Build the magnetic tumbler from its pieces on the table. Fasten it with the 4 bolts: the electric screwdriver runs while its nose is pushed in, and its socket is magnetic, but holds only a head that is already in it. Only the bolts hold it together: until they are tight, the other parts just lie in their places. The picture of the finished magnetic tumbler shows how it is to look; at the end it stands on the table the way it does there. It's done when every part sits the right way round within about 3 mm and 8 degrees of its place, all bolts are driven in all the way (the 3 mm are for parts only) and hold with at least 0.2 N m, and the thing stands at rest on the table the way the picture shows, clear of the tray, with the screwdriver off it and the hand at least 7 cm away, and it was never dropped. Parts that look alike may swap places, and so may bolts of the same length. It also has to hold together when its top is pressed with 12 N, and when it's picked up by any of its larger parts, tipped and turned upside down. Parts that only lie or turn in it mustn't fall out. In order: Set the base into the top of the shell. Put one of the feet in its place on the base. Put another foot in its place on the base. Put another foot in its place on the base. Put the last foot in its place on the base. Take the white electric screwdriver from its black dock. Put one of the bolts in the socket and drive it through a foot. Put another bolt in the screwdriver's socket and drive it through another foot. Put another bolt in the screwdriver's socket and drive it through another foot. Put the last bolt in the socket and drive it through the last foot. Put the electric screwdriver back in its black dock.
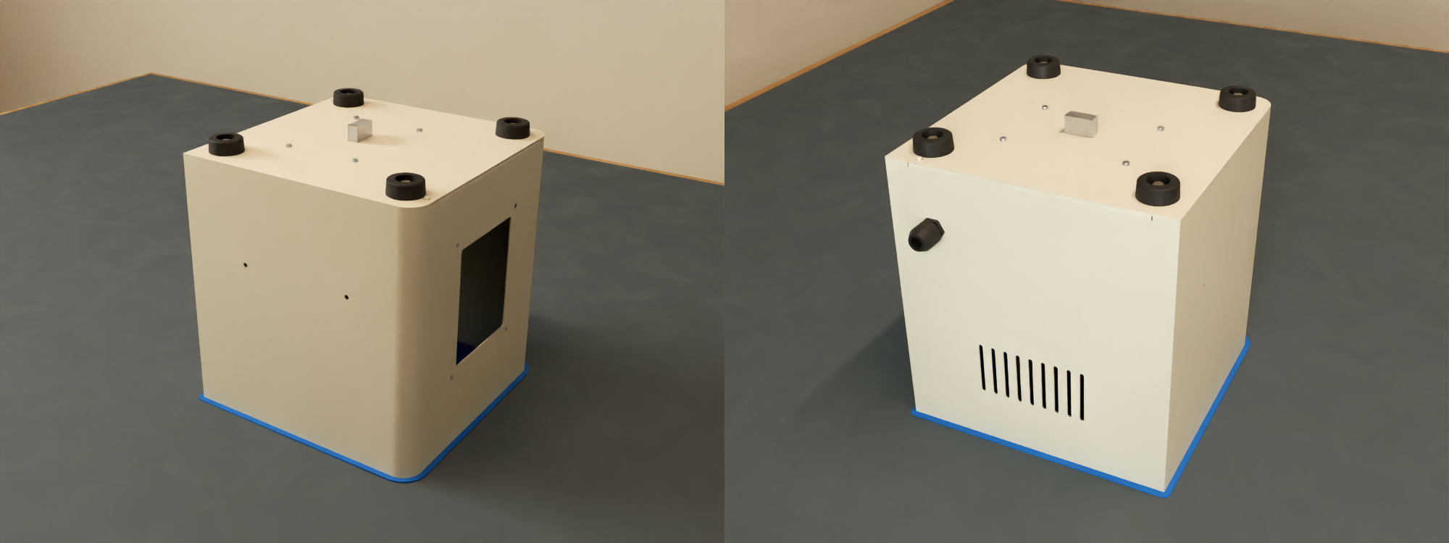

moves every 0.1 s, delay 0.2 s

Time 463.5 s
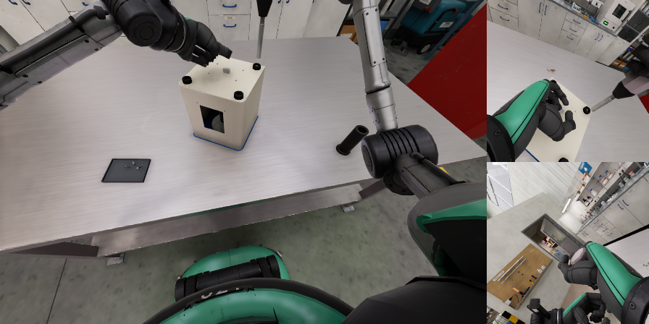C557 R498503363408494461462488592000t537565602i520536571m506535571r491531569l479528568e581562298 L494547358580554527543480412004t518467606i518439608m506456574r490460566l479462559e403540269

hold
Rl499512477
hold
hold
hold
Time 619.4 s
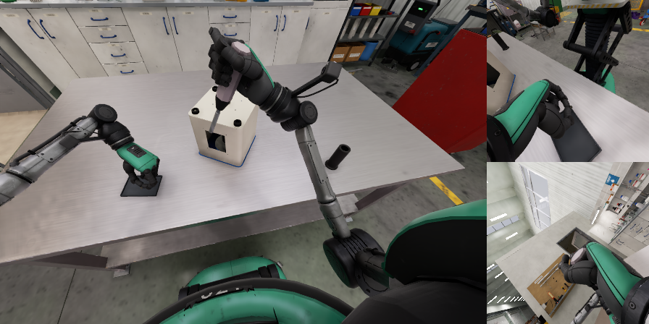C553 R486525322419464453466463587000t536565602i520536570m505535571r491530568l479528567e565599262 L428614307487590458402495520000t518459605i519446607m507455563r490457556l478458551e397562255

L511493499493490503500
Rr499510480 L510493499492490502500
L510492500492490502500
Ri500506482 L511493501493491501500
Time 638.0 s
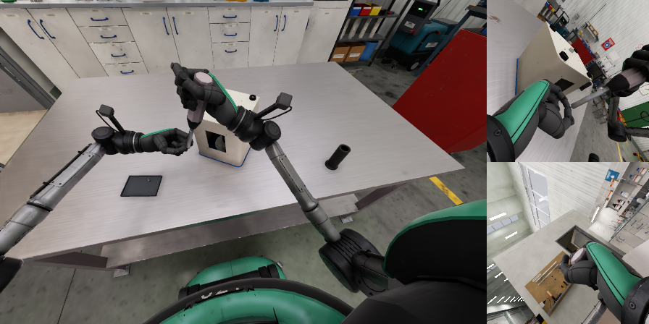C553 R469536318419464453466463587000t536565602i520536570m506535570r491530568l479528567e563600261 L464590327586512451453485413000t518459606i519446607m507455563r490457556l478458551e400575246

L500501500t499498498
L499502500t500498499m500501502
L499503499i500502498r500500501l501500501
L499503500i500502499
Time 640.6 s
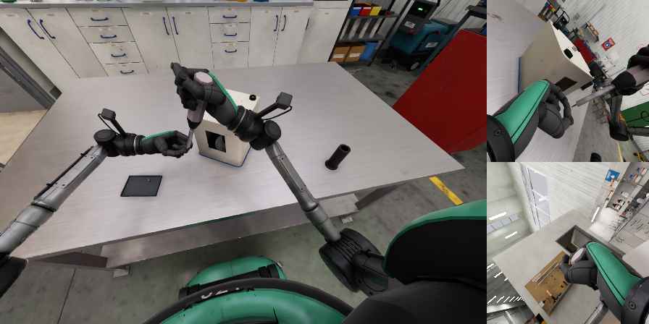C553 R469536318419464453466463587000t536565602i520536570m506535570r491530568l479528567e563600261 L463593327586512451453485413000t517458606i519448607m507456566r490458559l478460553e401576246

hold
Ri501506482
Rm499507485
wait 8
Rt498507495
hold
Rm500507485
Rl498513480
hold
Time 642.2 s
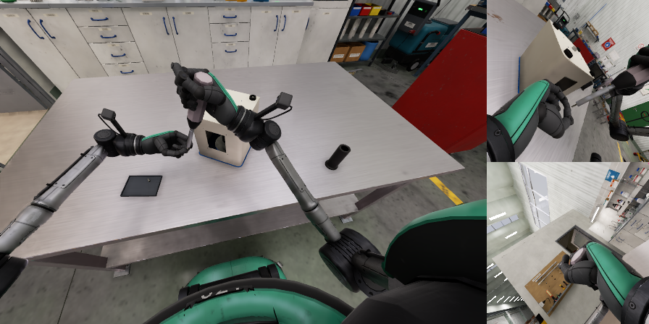C553 R469536318419464453466463587000t536566601i520536570m505535570r491530568l479528567e563600261 L463593327586512451453485413000t517458606i519448607m507456566r490458559l478460553e401576246

hold
hold
Ri502506482
hold
hold
hold
hold
hold
Ri501506482
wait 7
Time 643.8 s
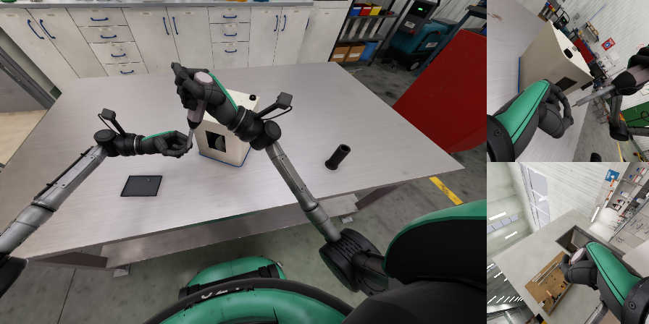C553 R469536318419464453466463587000t536565601i520536570m505535570r491530568l479528567e563600261 L463593327586512451453485413000t517458606i519448607m507456566r490458559l478460553e401576246

hold
Rt498507496
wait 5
Ri500506483
hold
hold
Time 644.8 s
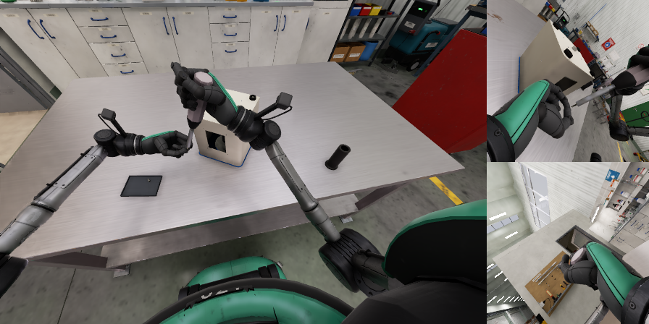C553 R469536318419464453466463587000t536565602i520536570m505535570r491530568l479528567e563600261 L463593327586512451453485413000t517458606i519448607m507456566r490458559l478460553e401576246

hold
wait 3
R500497499i501506482 Lt500499499m500500501r500501500
R500493500 Lt500503500i499497500m500501503r500500502l501500502
R501486500500500498500 L500499500t500507501i499493501m500502505r500503504l500501504
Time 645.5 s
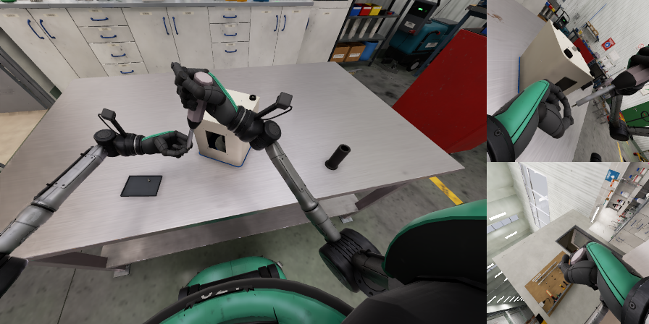C553 R469536318419464453466463587000t536565602i520536570m505535570r491530568l479528567e563600261 L463593327586512451453485413000t517458606i519448607m507456566r490458559l478460553e401576246

R501479501500501496500 L499499500t500508501i499492501m500500507r500503504l500501503
R502469502500501494500 L498496499499498501500r500502504
R504460503499501492500 L497491495498496502500l500500502
R507455506499502490500r498510481 L500483491496492504500
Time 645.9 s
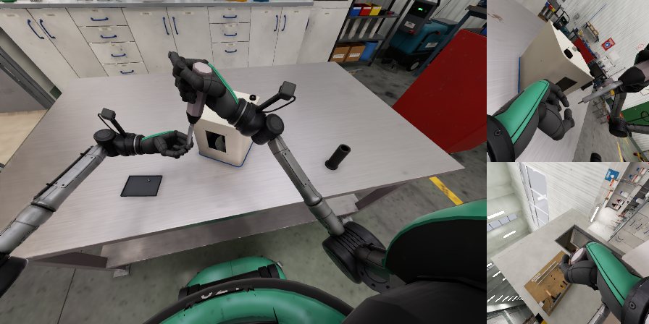C553 R469530319418467454465465587000t536565602i520536570m505535570r491530568l479528567e569595270 L463593327587512451453485413001t517465606i518441608m507457572r490461563l478461557e401576246

R511455511499502490500e551436552 L507473487494488507500r500499501
R519462519499503490500t497507496 L515465488493484509500r500499501l501500501
R526475527499503489500 L521460495491481510500
R527494529499502489500 L522461507490479510500
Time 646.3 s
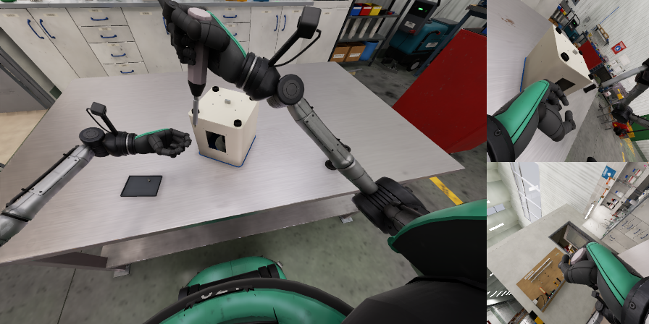C553 R473510324412479457463472589000t536565602i520536570m505535570r491530568l479528567e588573291 L466582324592518466472473408004t517467606i518439608m507456574r490460565l478461559e391570236

R523513527499502490500 L519466521490479510500
R516525520499502491500r499510481 L514476529491481509500
R510526511499502493500 L509487530493485507500
R505521503500501495500m500508485 L504496522495489505500
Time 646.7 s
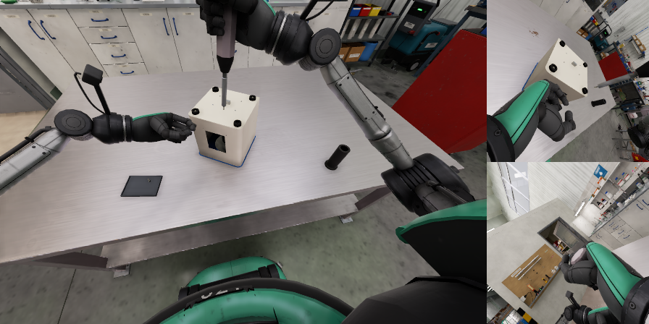C553 R482513335409490459462479590000t536565602i520536570m505535570r491530568l479528567e594569290 L473570330595527488500460409004t517467606i518439608m507456574r490460566l479461559e386558241

R502512500 L501501511497493503500
R500505499 L500503504
R499502499500500499500 L500503501500499501500
R500501500
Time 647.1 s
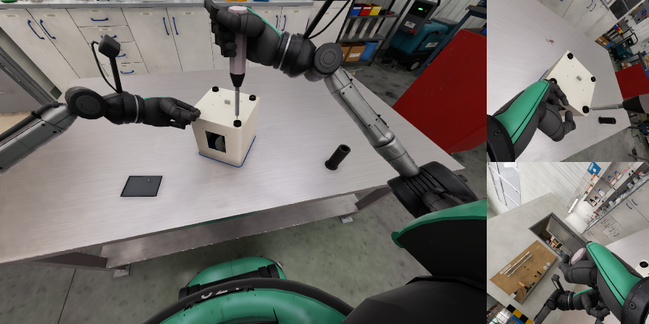C553 R484521337408494461462481591000t536565602i520536570m506535570r491530568l479528567e595571287 L475569339594533500516454413004t517467606i518439608m507456574r490460566l479461559e388556246

Rl499513480 L500500500
hold
hold
hold
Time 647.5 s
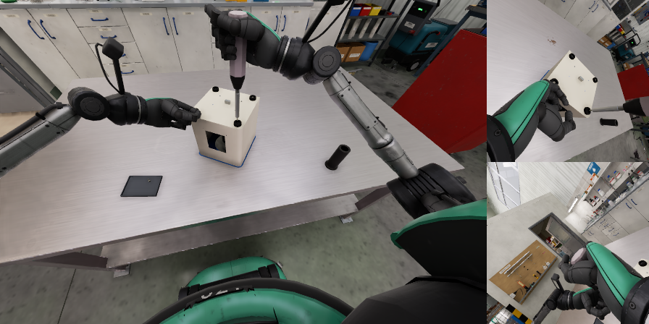C553 R484522337408494461462482591000t536565602i520536570m506535570r491530568l479528567e595571287 L475569339594534500516454413004t517467606i518439608m507456574r490460566l479461559e388557246

Rl498513480
hold
hold
hold
Rt498507496
hold
Ri502506483
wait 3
Rl497512481
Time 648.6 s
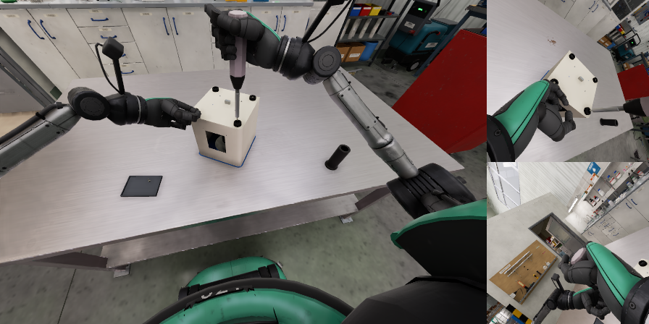C553 R484522337408494461462482591000t536565602i520536570m506535570r491530568l479528567e595571287 L475569339594534500516454413004t517467606i518439608m507456574r490460566l479461559e388557246

hold
Ri501506483
Rl498513481
hold
hold
hold
Rl498512480
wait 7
Ri500506482
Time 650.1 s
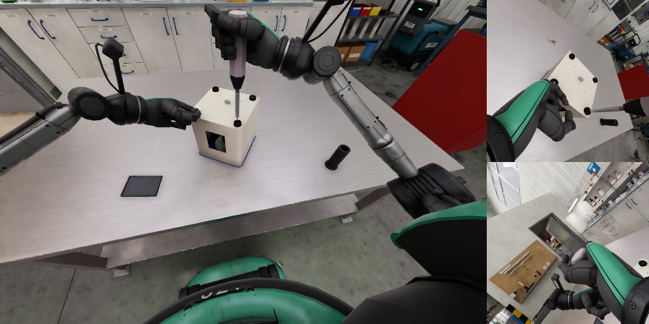C553 R484522337408494461462482591000t536565602i520536570m506535570r491530568l479528567e595571287 L475569339594534500516454413004t517467606i518439608m507456574r490460566l479461559e388557246

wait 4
Rl499513480
hold
Rm499508485
R501500499i501506482
Rl498512480
R501501499
R500502499t497506496
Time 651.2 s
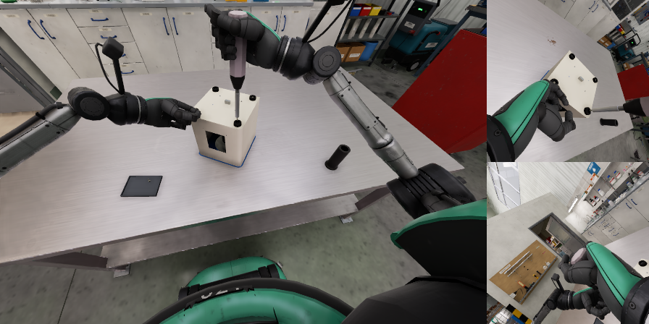C553 R484522337408494461462482591000t536565602i520536570m505535570r491530568l479528567e595571287 L475569339594534500516454413004t517467606i518439608m507456574r490460566l479461559e388557246

R500502500
R500502500
hold
R500501499
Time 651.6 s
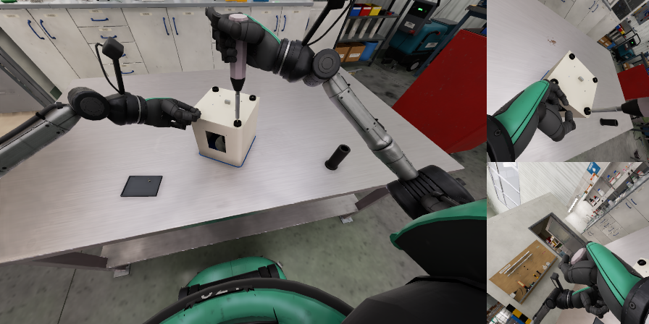C553 R484523337408494461462482591000t536565602i520536570m505535570r491530568l479528567e595572286 L475569339594534500516454413004t517467606i518439608m507456574r490460566l479461559e388557246

hold
R500500499
Rm500508485
R500500499
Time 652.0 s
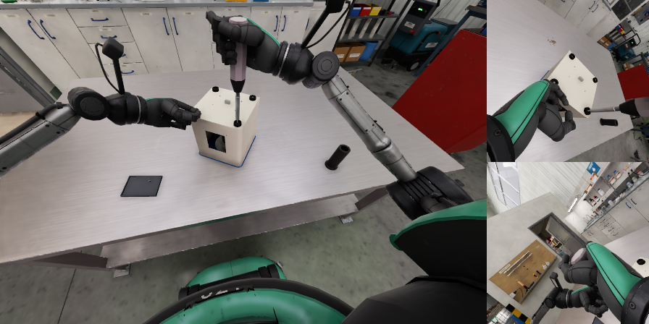C553 R484524337408494461462482591000t536565602i520536570m505535570r491530568l479528567e595572286 L475569339594534500516454413004t517467606i518439608m507456574r490460566l479461559e388557246

hold
Rt498506497
R500500500
hold
R500500499
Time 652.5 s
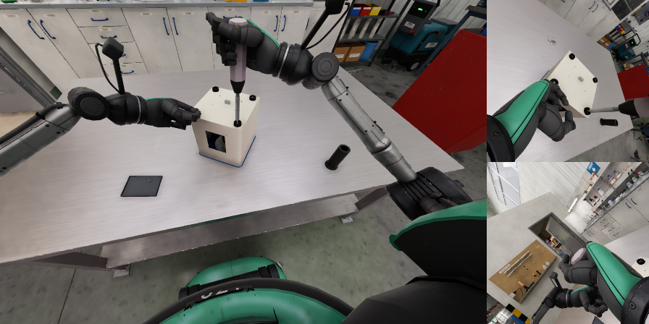C553 R484524337408494461462482591000t536565602i520536570m505535570r491530568l479528567e595572286 L475569339594534500516454413004t517467606i518439608m507456574r490460566l479461559e388557246

R500499499l498512479
hold
Ri502506483
hold
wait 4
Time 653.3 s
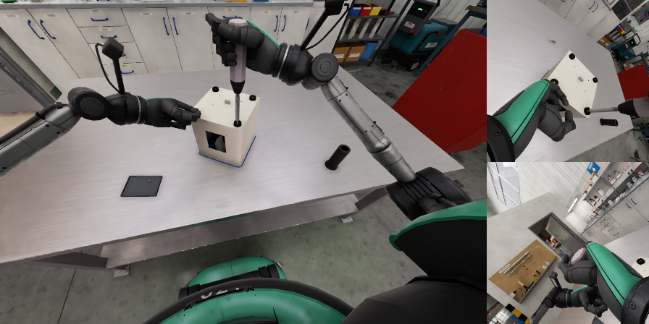C553 R484525337408494461462482591000t536566601i520536570m505535570r491530568l479528567e595572286 L475569339594534500516454413004t517467606i518439608m507456574r490460566l479461559e388557246

hold
Rt498506496
Ri501506482
hold
hold
Rt498506496
hold
Rl499513480
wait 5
Rr499510482l498512480
hold
Rt497506497
R501498499i500506483
R501497499
hold
hold
R501500499
hold
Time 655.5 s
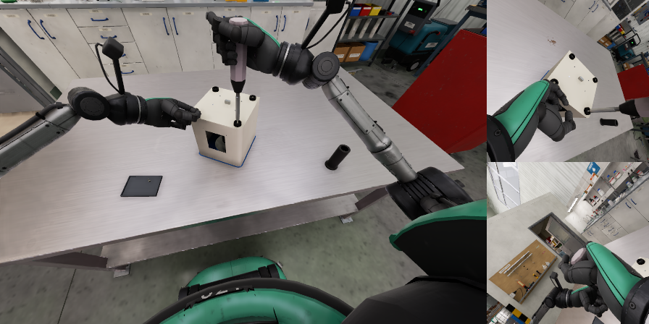C553 R484524337408494461462482591000t536565602i519536570m505535570r491530568l479528567e595572286 L475569339594534500516454413004t517467606i518439608m507456574r490460566l479461559e388557246

R500500500t498506497
R500500500i501506482
R500500500
R500500500
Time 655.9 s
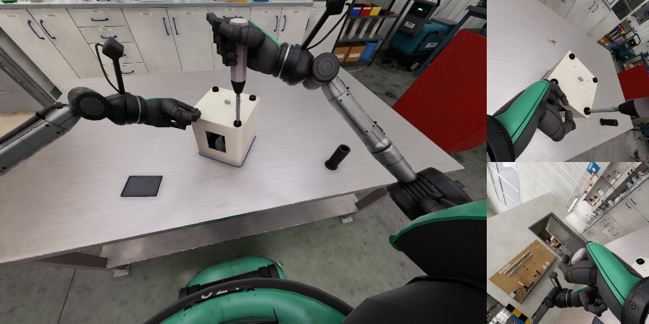C553 R485525337408494461462482591000t536565603i520536570m505535570r491530568l479528567e595572285 L475569339594534500516454413004t517467606i518439608m507456574r490460566l479461559e388557246

hold
R500501499
hold
R500501500t498506496
hold
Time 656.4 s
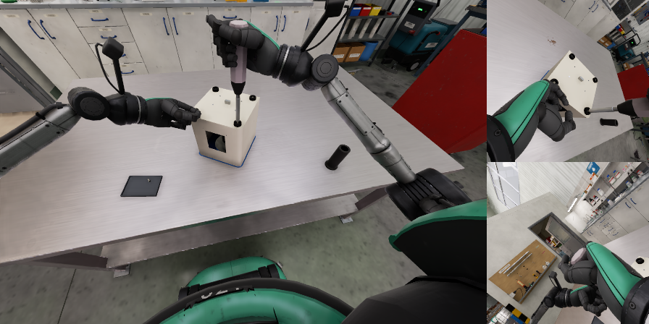C553 R485525337408494461462482591000t536565603i520536570m505535570r491530568l479528567e595573285 L475569339594534500516454413004t517467606i518439608m507456574r490460566l479461559e388557246

R500501499
Rr498510482
R500500499
R500500500
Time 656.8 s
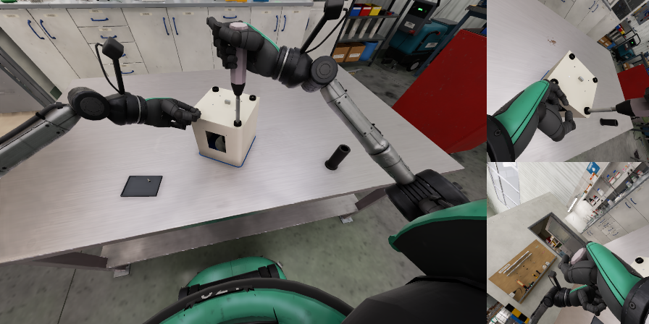C553 R484526337408494461462482591000t536565602i520536570m505535570r491530568l479528567e595573285 L475569339594534500516454413004t517467606i518439608m507456574r490460566l479461559e388557246

hold
R500499499
Rt498506496m500508486
hold
Ri502506483
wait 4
Rr499510481
hold
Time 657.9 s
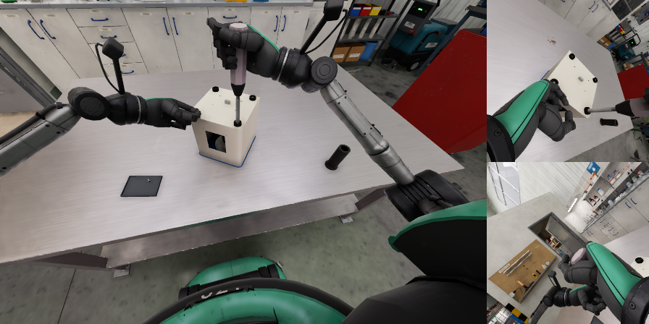C553 R484526337408494461462482591000t536565602i520536570m506535570r491530568l479528567e595573285 L475569339594534500516454413004t517467606i518439608m507456574r490460566l479461559e388557246

Ri501506482
hold
hold
hold
hold
hold
hold
Rt497506497
hold
hold
hold
hold
Ri500506483
Rm500507485
hold
hold
Rr499510482
hold
Ri501506482
hold
hold
hold
Rt498506496
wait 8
Rm499508485
hold
hold
Ri502506483
hold
hold
hold
hold
hold
R500499500500500499500
Ri501506483m500508485
R500501500
R500502499
R500503499
R500504500
hold
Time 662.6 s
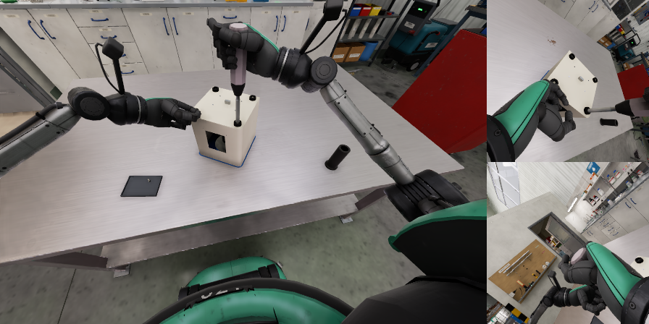C553 R484527337408495461462482591000t536565602i520536570m505535570r491530568l479528567e595573285 L475569339594534500516454413004t517467606i518439608m507456574r490460566l479461559e388557246

R501503500
R501503500r498510481
hold
hold
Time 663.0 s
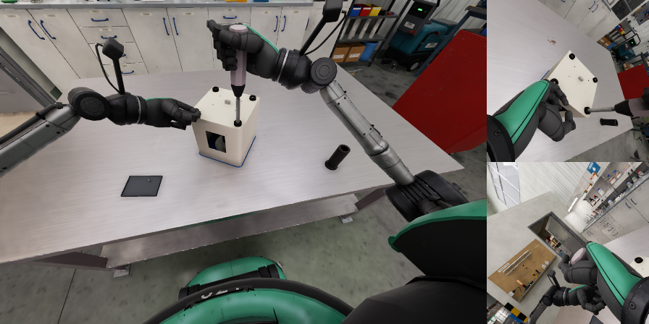C553 R485527337408495461462481591000t536565602i520536570m505535570r491530568l479528567e595574285 L475569339594534500516454413004t517467606i518439608m507456574r490460566l479461559e388557246

hold
hold
hold
Ri500506482
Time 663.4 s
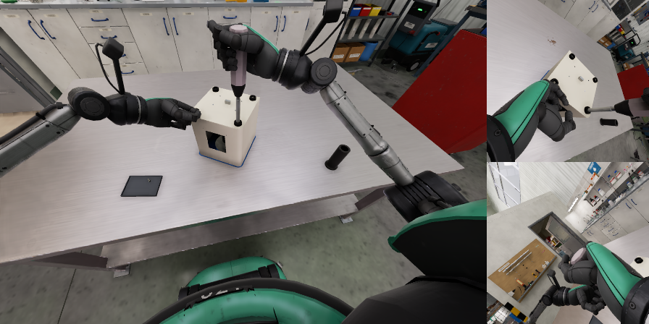C553 R484527337408495460462481591000t536565602i520536570m505535570r491530568l479528567e595574285 L475569339594534500516454413004t517467606i518439608m507456574r490460566l479461559e388557246

hold
R500503501
R500504501
hold
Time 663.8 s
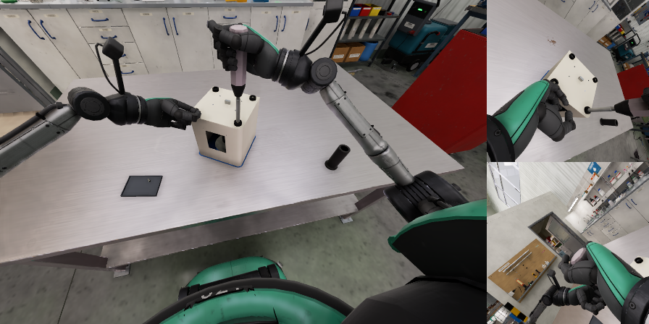C553 R484527337408495460462481591000t536565602i520536570m505535570r491530568l479528567e595574285 L475569339594534500516454413004t517467606i518439608m507456574r490460566l479461559e388557246

R501504500
hold
R500505501
hold
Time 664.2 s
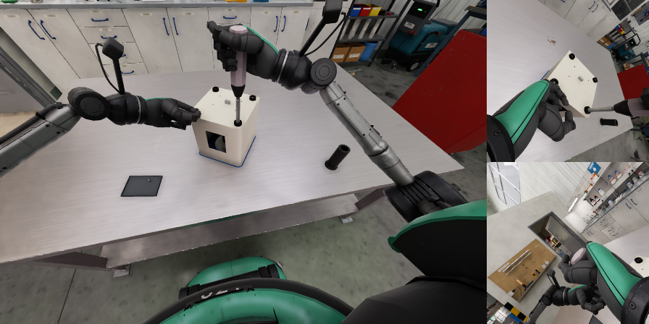C553 R485527337408496460462481591000t536565602i520536570m505535570r491530568l479528567e595574284 L475569339594534500516454413004t517467606i518439608m507456574r490460566l479461559e388557246

Ri501506483
hold
R501504501
Rr499510482
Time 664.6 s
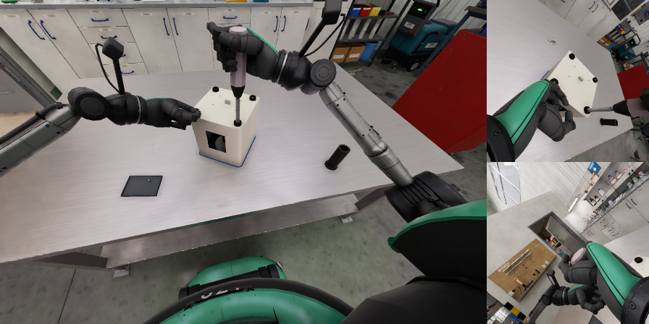C553 R484528337408495460462481590000t536565602i520536570m505535570r491530568l479528567e595574285 L475569339594534500516454413004t517467606i518439608m507456574r490460566l479461559e388557246

R501505501
hold
hold
hold
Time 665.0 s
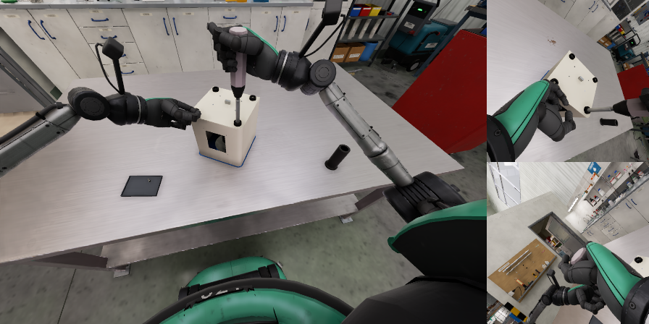C553 R484528337408495460462481590000t536565602i520536570m506535570r491530568l479528567e595574284 L475569339594534500516454413004t517467606i518439608m507456574r490460566l479461559e388557246

hold
R501505501
hold
R500505501
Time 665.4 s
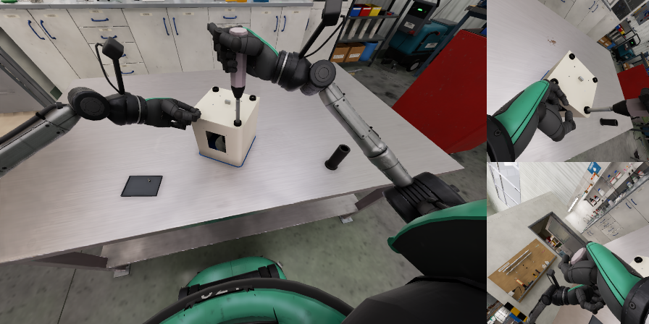C553 R484528337408495460462481590000t536565602i520536570m506535570r491530568l479528567e595574284 L475569339594534500516454413004t517467606i518439608m507456574r490460566l479461559e388557246

hold
hold
R501505501
Rt498507496
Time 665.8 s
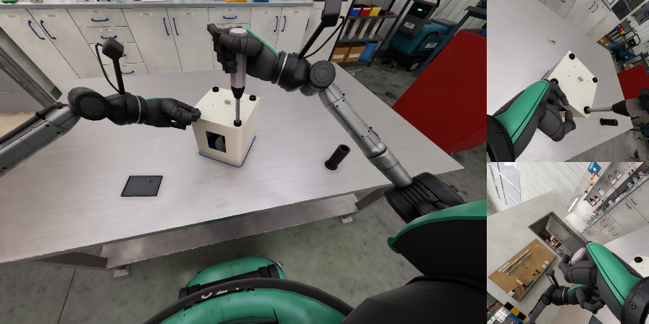C553 R484528337408495460462481590000t536565602i520536570m506535570r491530568l479528567e595575284 L475569339594534500516454413004t517467606i518439608m507456574r490460566l479461559e388557246

hold
hold
R501505501
hold
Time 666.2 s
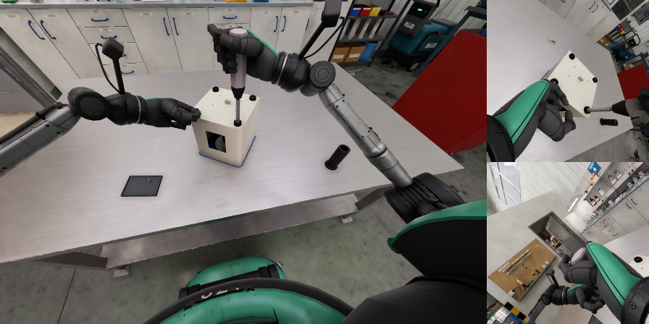C553 R484528337408495460462481590000t536565602i520536570m506535570r491530568l479528567e595575284 L475569339594534500516454413004t517467606i518439608m507456574r490460566l479461559e388557246

R500505501
hold
hold
R501505501
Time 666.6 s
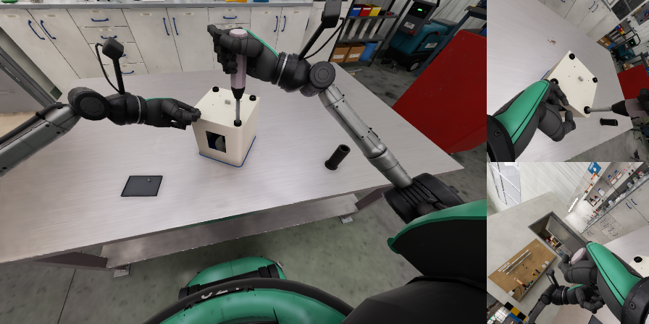C553 R484528337408495460462481590000t536565602i520536570m506535570r491530568l479528567e595575284 L475569339594534500516454413004t517467606i518439608m507456574r490460566l479461559e388557246

hold
hold
hold
hold
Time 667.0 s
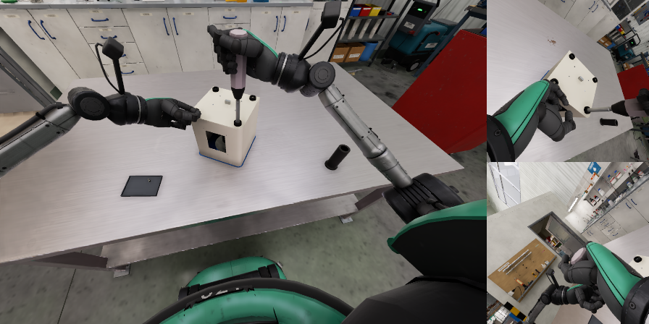C553 R484529337408496460462481590000t536565602i520536570m506535570r491530568l479528567e595575284 L475569339594534500516454413004t517467606i518439608m507456574r490460566l479461559e388557246

hold
Re466534488
R501505501
hold
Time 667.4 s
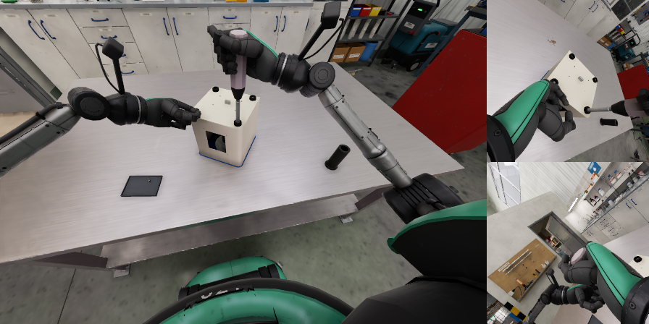C553 R484529336408496460462481590000t536565602i520536570m506535570r491530568l479528567e589580282 L475569339594534500516454413004t517467606i518439608m507456574r490460566l479461559e388557246

hold
hold
hold
hold
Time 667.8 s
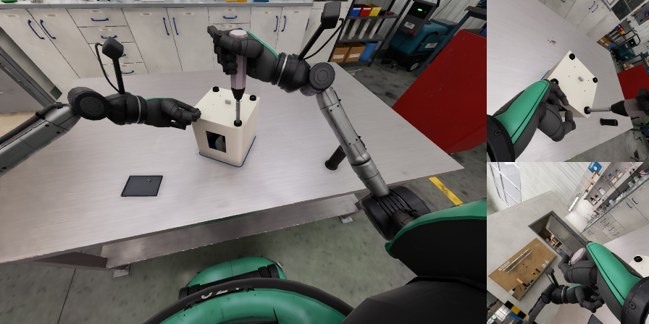C553 R484529336409496459461481590000t537565602i520536570m506535570r491530568l479528567e585583281 L475569339594534500516454413004t517467606i518439608m507456574r490460566l479461559e388557246

R500505501
Rr498510481
hold
hold
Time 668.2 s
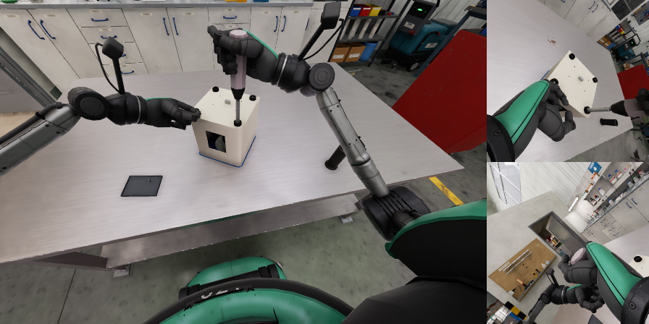C553 R484529337408496460462481590000t537565602i520536570m506535570r491530568l479528567e586583281 L475569339594534500516454413004t517467606i518439608m507456574r490460566l479461559e388557246

R501505502
hold
hold
Re496506495
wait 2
R501504501
